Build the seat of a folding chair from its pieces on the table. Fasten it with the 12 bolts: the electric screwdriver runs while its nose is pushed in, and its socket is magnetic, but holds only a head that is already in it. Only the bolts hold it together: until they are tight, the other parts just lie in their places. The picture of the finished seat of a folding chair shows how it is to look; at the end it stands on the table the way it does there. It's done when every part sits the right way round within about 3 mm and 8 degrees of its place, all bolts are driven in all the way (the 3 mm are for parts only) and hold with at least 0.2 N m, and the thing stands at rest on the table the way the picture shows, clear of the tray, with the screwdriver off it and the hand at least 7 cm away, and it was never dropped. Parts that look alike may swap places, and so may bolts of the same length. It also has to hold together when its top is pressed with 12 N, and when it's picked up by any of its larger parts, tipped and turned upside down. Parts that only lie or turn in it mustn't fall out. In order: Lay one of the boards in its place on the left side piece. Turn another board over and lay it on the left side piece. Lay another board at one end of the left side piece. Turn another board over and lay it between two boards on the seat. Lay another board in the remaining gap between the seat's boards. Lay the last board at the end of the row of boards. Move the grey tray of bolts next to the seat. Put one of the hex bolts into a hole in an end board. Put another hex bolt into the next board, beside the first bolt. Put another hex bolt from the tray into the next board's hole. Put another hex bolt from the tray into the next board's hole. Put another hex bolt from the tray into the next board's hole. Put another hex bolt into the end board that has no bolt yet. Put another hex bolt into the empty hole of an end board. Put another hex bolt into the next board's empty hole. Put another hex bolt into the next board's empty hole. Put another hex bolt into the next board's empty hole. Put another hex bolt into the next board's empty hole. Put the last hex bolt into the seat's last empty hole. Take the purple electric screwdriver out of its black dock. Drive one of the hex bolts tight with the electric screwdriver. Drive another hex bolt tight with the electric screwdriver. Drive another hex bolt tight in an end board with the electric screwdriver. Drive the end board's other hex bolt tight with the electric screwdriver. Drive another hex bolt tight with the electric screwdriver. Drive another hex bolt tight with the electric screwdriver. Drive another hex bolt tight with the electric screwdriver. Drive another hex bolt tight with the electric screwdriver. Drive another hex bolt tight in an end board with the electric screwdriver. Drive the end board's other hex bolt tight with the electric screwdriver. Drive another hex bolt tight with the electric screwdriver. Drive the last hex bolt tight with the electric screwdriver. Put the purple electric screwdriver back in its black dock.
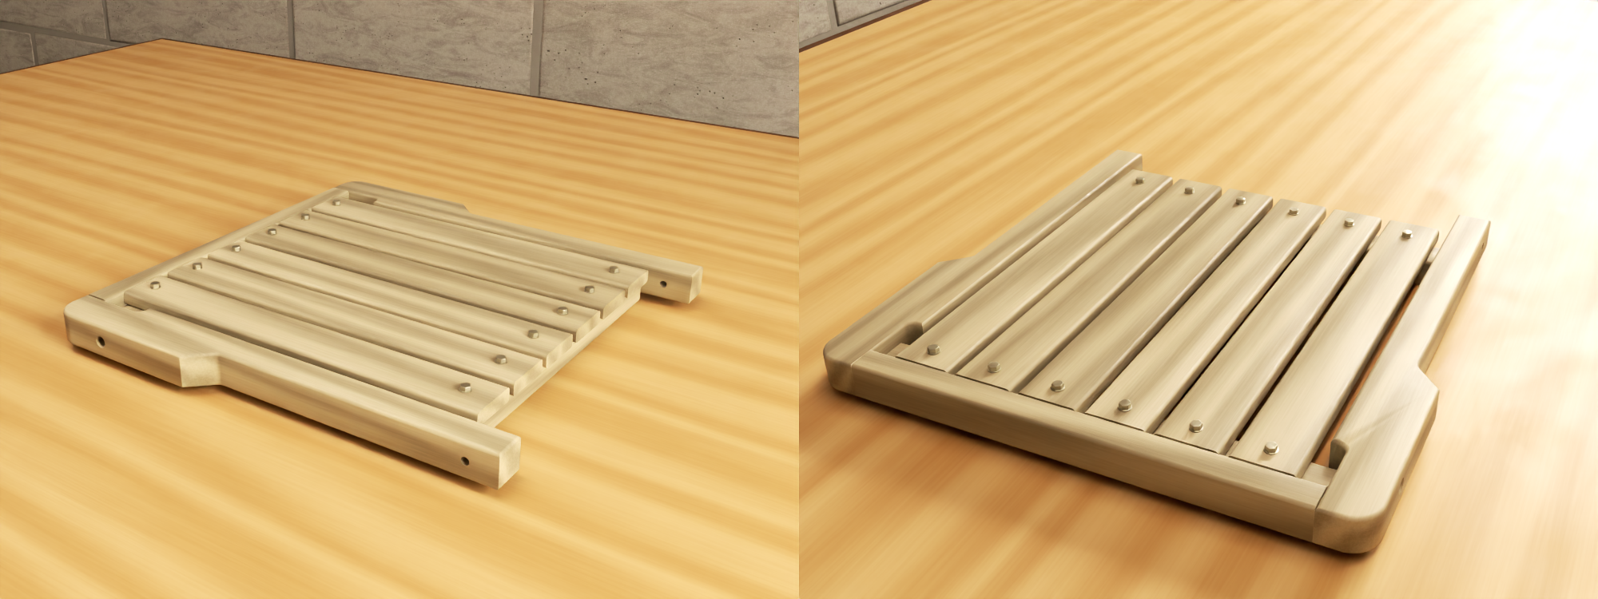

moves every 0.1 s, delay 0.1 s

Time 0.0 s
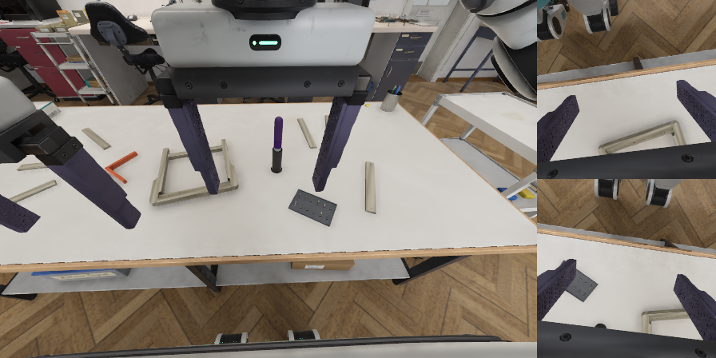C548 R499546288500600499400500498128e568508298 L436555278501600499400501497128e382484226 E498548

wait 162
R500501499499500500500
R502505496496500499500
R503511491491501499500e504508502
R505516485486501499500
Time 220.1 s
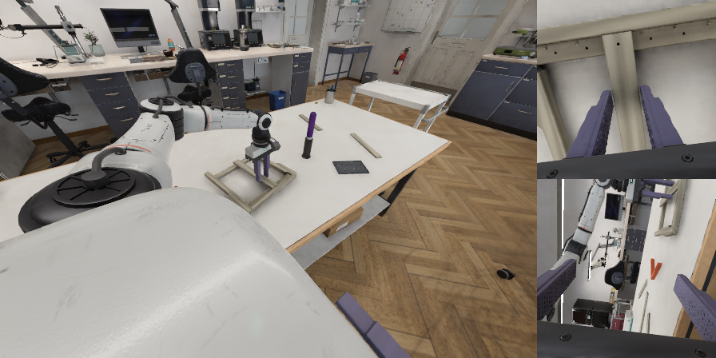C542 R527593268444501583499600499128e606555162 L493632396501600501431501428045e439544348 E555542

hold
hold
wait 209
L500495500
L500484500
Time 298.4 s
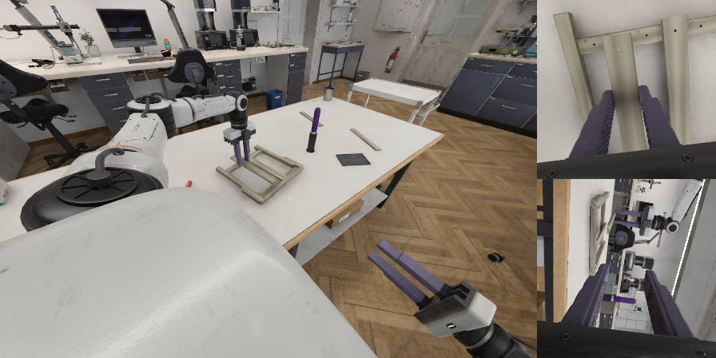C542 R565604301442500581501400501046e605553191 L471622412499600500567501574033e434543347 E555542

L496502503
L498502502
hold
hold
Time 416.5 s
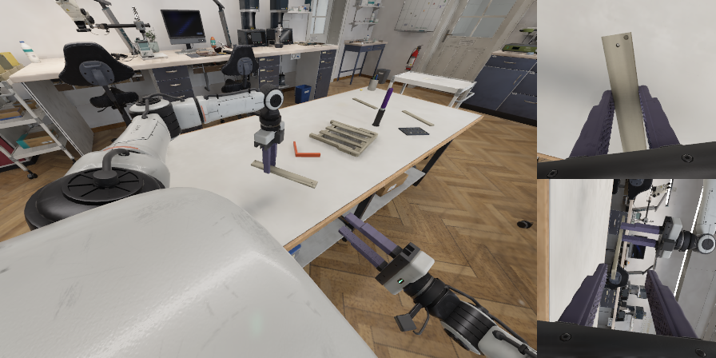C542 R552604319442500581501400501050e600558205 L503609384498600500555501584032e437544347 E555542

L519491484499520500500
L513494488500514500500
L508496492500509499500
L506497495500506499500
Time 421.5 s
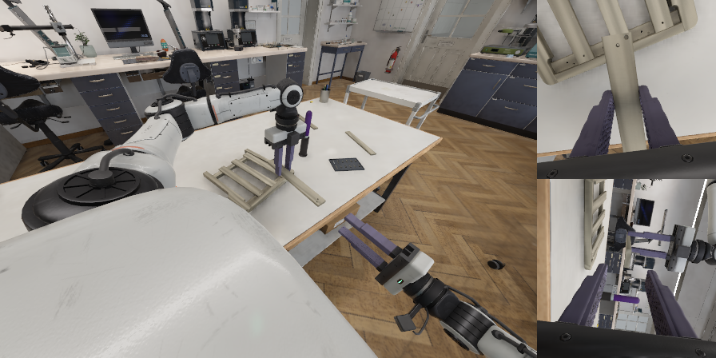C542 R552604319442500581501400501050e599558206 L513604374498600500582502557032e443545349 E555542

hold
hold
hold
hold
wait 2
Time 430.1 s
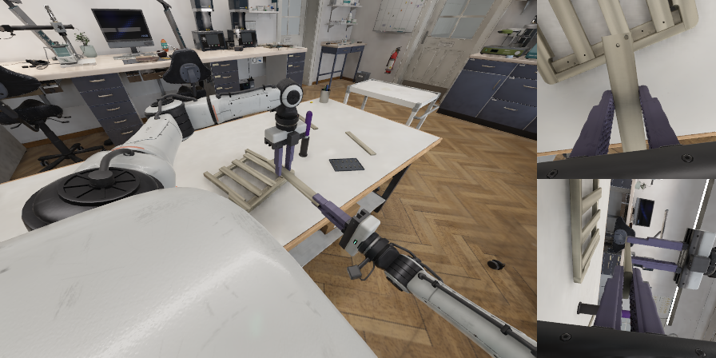C542 R536604342442500581501400501009e585564224 L513604374498600500582502557032e443545349 E555542

hold
L500500500500500500500
hold
hold
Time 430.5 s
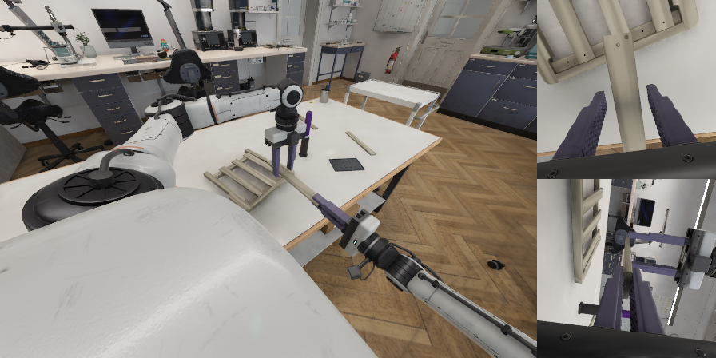C542 R536604342442500581501400501009e585564224 L513604374498600500582502557053e443545349 E555542

hold
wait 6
L499495501
L498487502
L498484503
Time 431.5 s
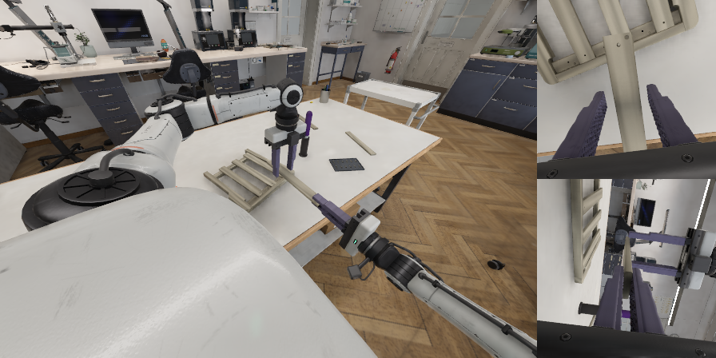C542 R536604342442501581501400501009e585563224 L513603374498600500582502557053e443545349 E555542

L498487502
R500500500503500496500 L500490501
R500500500508500489500 L500493501
R500500499514500481500e500503498 L500495501
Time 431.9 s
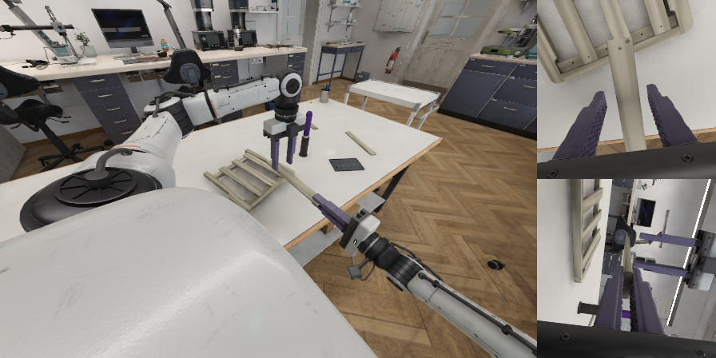C542 R536604342442501581498400499009e585564224 L512597375498600500582501557053e443544349 E555542

R500501499518500474500 L500496500
R500500500522500470500 L500498500
R500499500524500467500
R500500500524500466500
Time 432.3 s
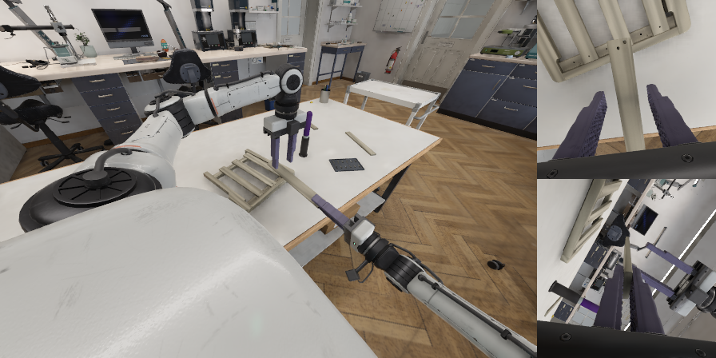C542 R536604341442501581463411474009e585566223 L512596376498600500582501557053e443544349 E555542

R500500500524500466500
R500500500524500466500
R500500500524500466500
R500500500524500466500e499507496
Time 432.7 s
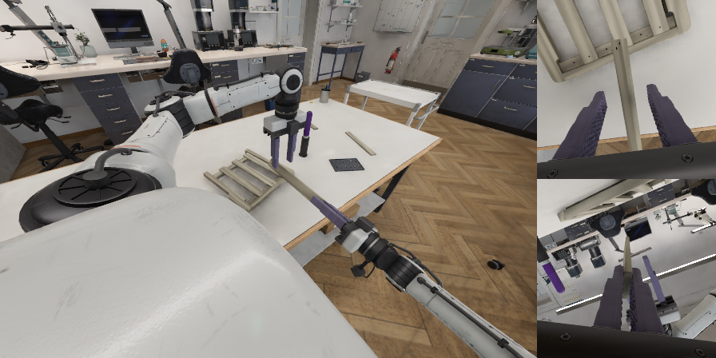C542 R536604341442501581427456448009e585570221 L512596376498600500582502557053e443544349 E555542

R501500500524501466500
R500499500524500466500
R500499500524500466500
R500500500525500466500
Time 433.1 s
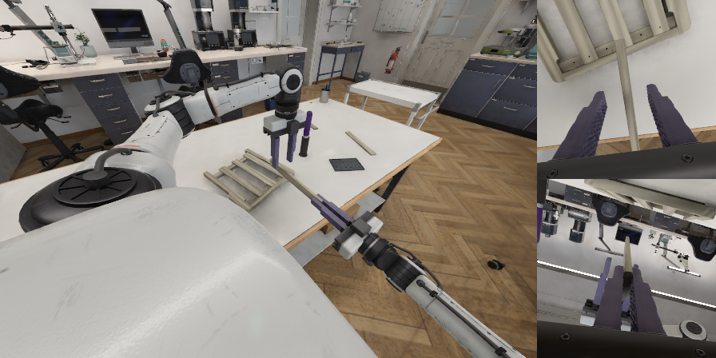C542 R536604341442501582420519443009e584574219 L512596376498600500582502557053e443544349 E555542

R499501500524500466500
R500500500524500466500
R500499500524500466500e497507497
R500500500524500467500
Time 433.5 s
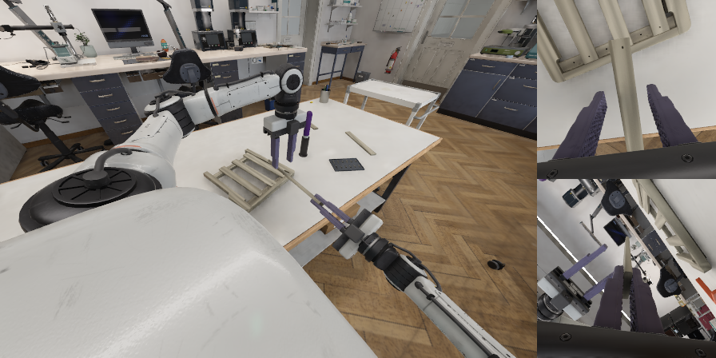C542 R536604342443501582446575461009e583578217 L512596376498600500582502557053e444544349 E555542

R500500500523500468500
R500500500519500473500
R500499499515500480500
R500500499509500488500
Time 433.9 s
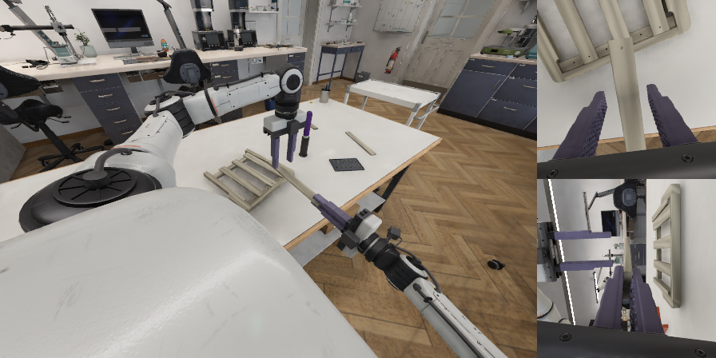C542 R536604342443501582488599491009e581581216 L512596376498600500582502557053e444544349 E555542

R500500500
hold
hold
hold
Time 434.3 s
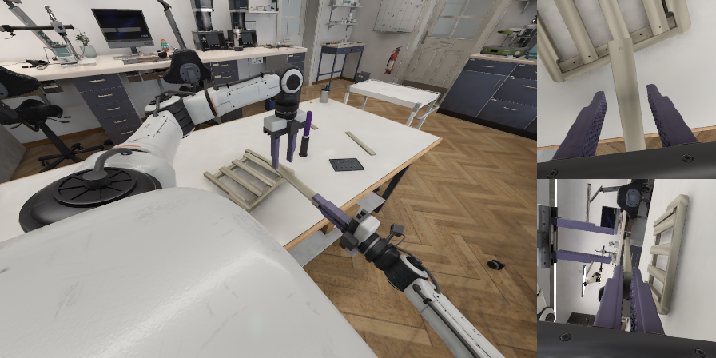C542 R536604342443501582499600499009e581582216 L512596376498600500582502557053e444544349 E555542

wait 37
L500501500500500500492
L501506499
L501513498
L502515497
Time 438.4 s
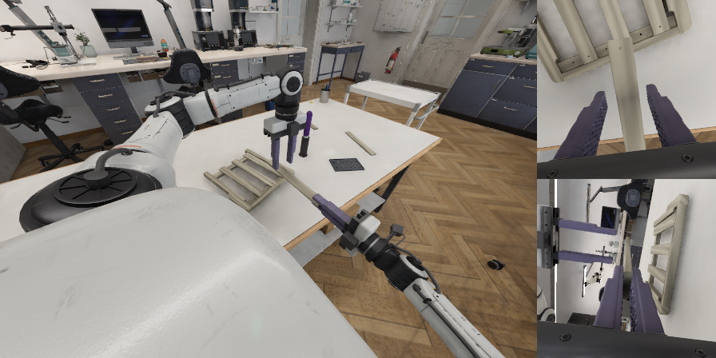C542 R536604342443501582499600499009e581582216 L513598375498600500582502557045e443544349 E555542

L502512498
L501508498
L501506499
L500504499
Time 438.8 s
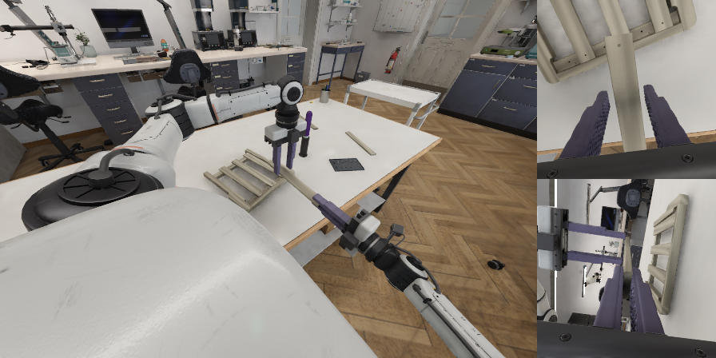C542 R536604342443501582499600499009e581582216 L513602374498600500582502557045e443545349 E555542

L500503499
L500502500
hold
hold
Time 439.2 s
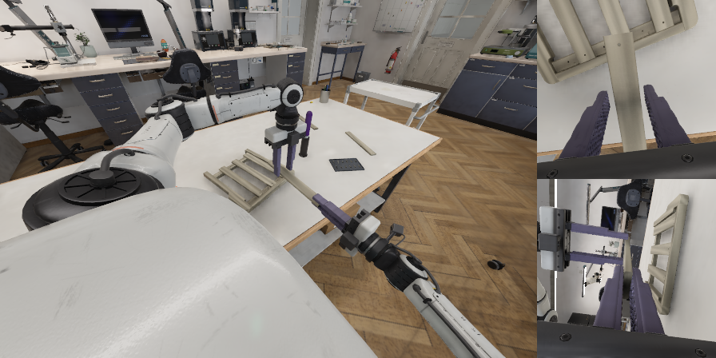C542 R536604342443501582499600499009e581582216 L513604374498600500582502557045e443545349 E555542

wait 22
L500500500500500499494
hold
hold
hold
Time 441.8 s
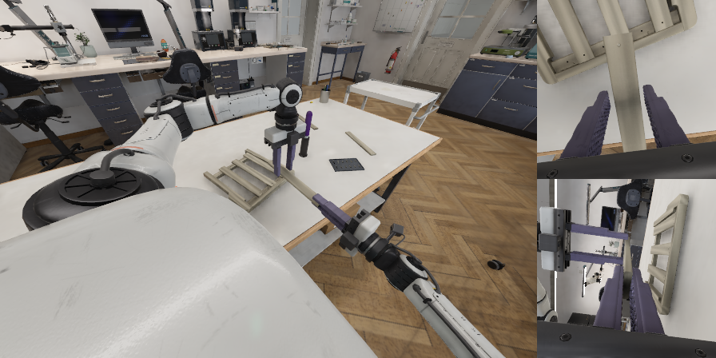C542 R536604342443501582499600499009e581582216 L513604374499600500582501557039e442545349 E555542

L500500500500501501494
hold
R500500500 L500500500500500500494
hold
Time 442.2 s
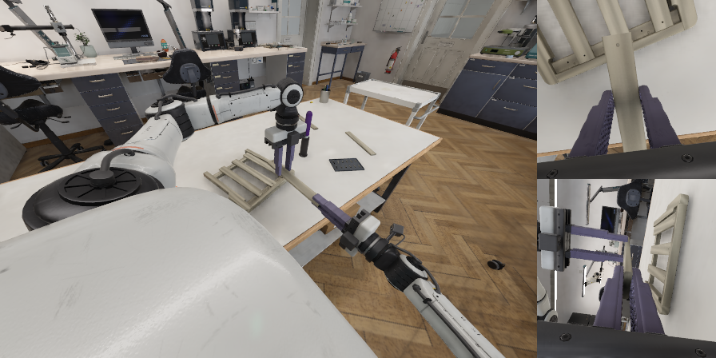C542 R536604342443501582499600499009e581582216 L513604374498600500583501556033e443545349 E555542

hold
hold
hold
L500500500500500500504
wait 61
R500500500501500500537
hold
hold
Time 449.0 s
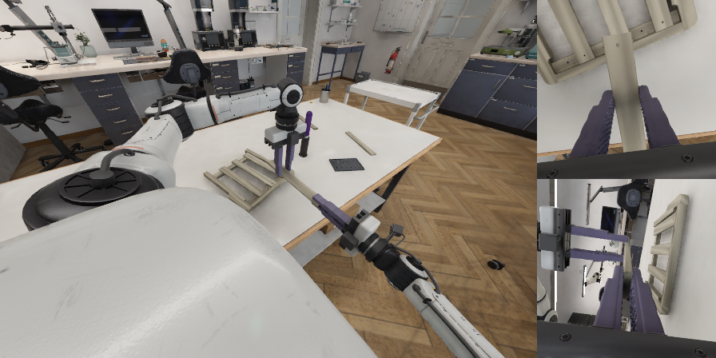C542 R536604342443500582499600499009e581582216 L513604374498600500583501556033e443545349 E555542

hold
hold
hold
hold
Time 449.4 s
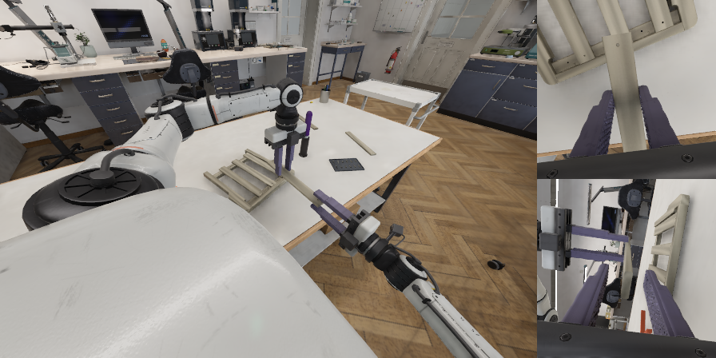C542 R536604342443500582499600500046e580582216 L513604374498600500583501556033e443545349 E555542

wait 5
R501500499
R506500492
R512500483
R519500474e520497474
R523500467
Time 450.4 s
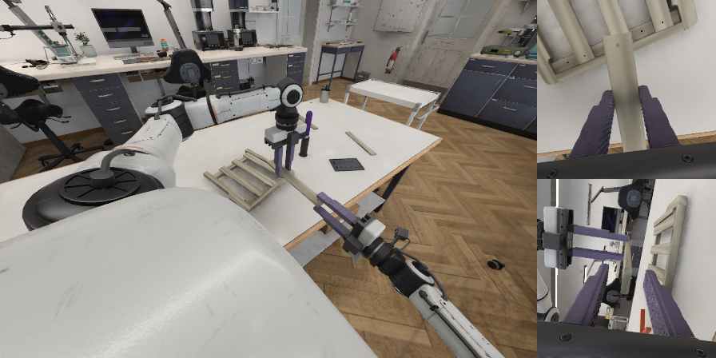C542 R539604338443500582499600499046e583582212 L513604374498600500583501556033e443545349 E555542

R525500464
R525500462 L500499500500499500500
R526500462 L499501502500493500500
R527500463 L498503505500486500500
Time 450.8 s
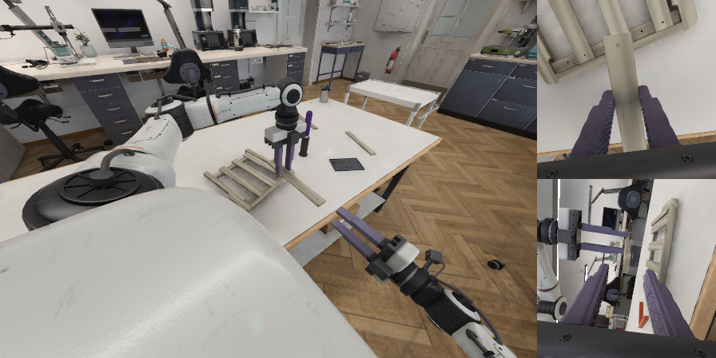C542 R550604322444500583499600499046e592581196 L513603374498600500582501557033e443545349 E555542

R525500466 L496504508500478500500
R521500469 L495505509500473500500
R515500477 L495506510500471500500
R511500484 L496506511500470499500
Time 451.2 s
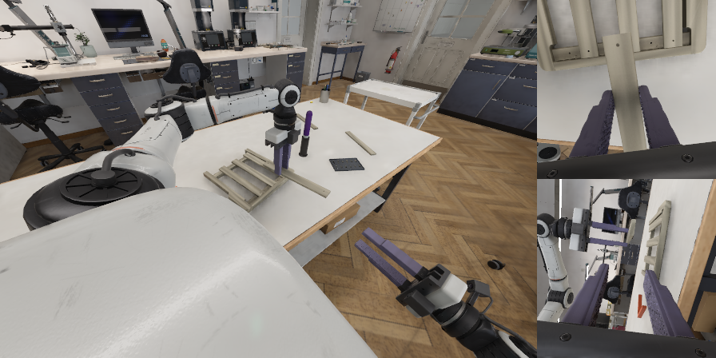C542 R561604307444500583499600499046e597578182 L512605377498600499561501579033e442546349 E555542

R508500490 L496506511500469499500
R505500493 L495506510500469500500e499498500
R503500495 L495505510500469500500
R502500497 L495505511500469500500
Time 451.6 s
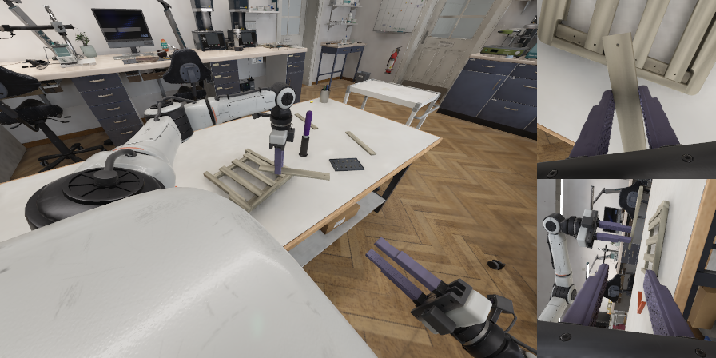C542 R565604302443500582499600499046e598577177 L510608382499600499518501598033e442546349 E555542

R501500499 L495506511500469500500
L495506511500469500500
L495506510500469500500
L495506510500469500500
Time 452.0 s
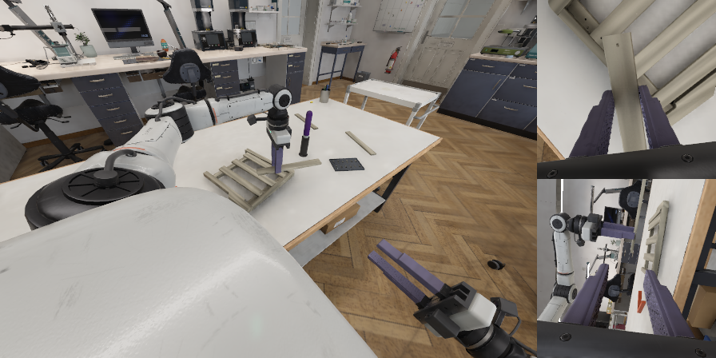C542 R565604301443500582499600500046e598577176 L507610387500600499470501595033e442547349 E555542

L495506511500469500500
L494506511501470500500
L494506511501470500500
L495506511500469500500
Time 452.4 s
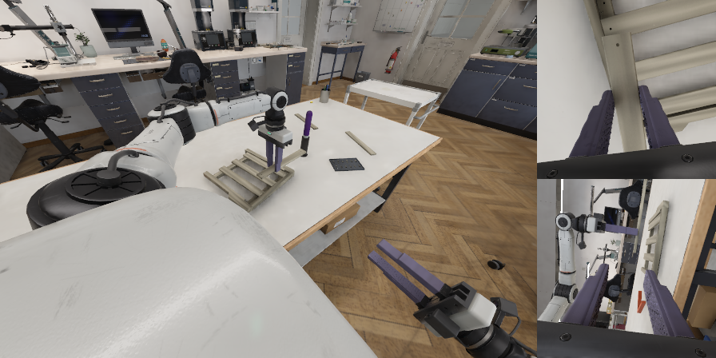C542 R565604301443500582499600500046e598577177 L505613392500600499430501571033e443548349 E555542

L496506510500469500500
L495506510501469500500e501498500
L494506510501469500500
L495506511500469499500
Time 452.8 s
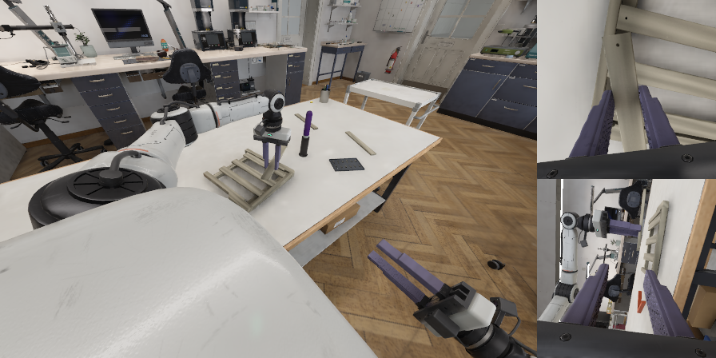C542 R565605301443500582499600500046e598577177 L502617396501600499405501530033e444549349 E555542

L495506511500469499500
L495505511500469500500
L495505510501469500500
L495506510501470500500
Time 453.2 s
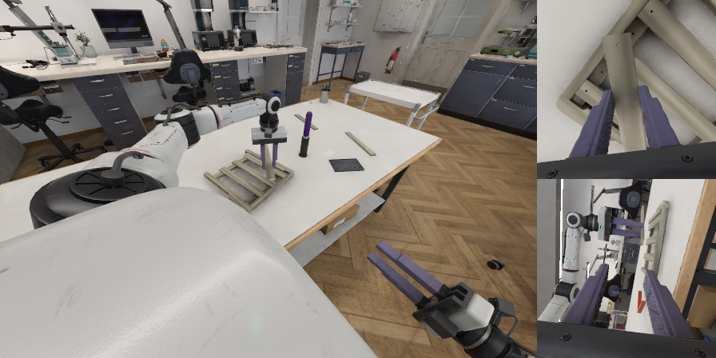C542 R565605301443500582499600500046e598577177 L500620401502600500402501482033e446550349 E555542

L495506510500471500500
L496505510500472500500
L497504508501478500500
L497502505501485500500
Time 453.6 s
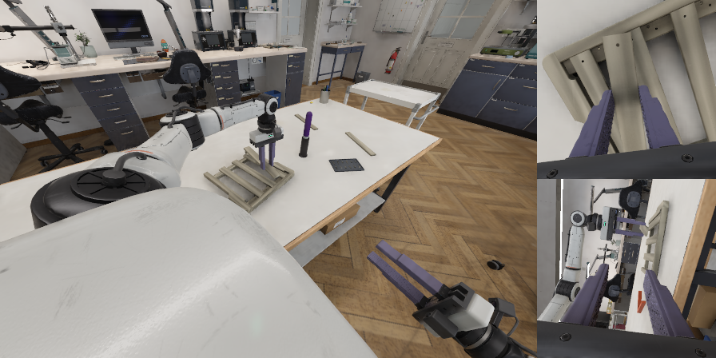C542 R565605301443500582499600500046e598577177 L498622405501600500419501441033e448552349 E555542

L498501504500490500500
L499501503500494500500
L500501501500496500500
L499500500500497500500
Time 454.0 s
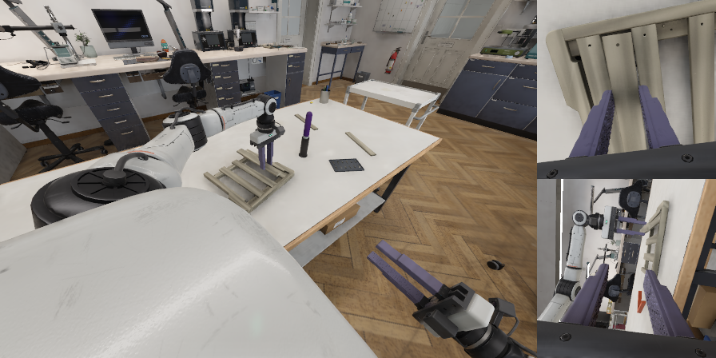C542 R565605301443500582499600500046e598577177 L497623407501600501431502428033e449552349 E555542

hold
hold
hold
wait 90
L501506500
